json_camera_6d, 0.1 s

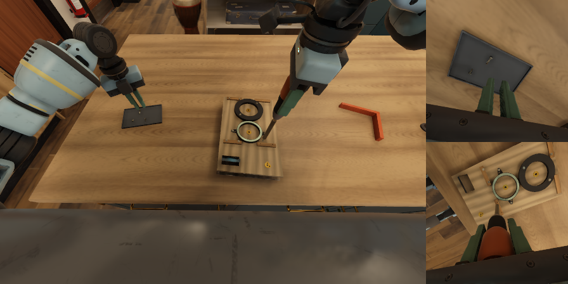R 157 -86 326, -3 51 86, 27 -82 50, 37. L -265 -135 540, 11 56 82, 90 -40 15, 11. Base. Camera 453, 0 -51 -86
{"right": {"position": [0.157, -0.086, 0.326], "rotation": [-0.963, -0.247, 0.110, 0.268, -0.825, 0.498], "gripper": 0.037}, "left": {"position": [-0.265, -0.135, 0.540], "rotation": [-0.412, -0.728, 0.549, 0.904, -0.401, 0.147], "gripper": 0.011}, "base": [0.000, 0.000, 0.000]}

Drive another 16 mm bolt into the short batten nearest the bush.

{"right": {"position": [0.158, -0.085, 0.328], "rotation": [-0.963, -0.247, 0.110, 0.269, -0.824, 0.499], "gripper": 0.000}, "left": {"position": [-0.283, -0.134, 0.548], "rotation": [-0.184, -0.829, 0.527, 0.982, -0.174, 0.070], "gripper": 0.011}, "base": [0.000, 0.000, 0.000]}
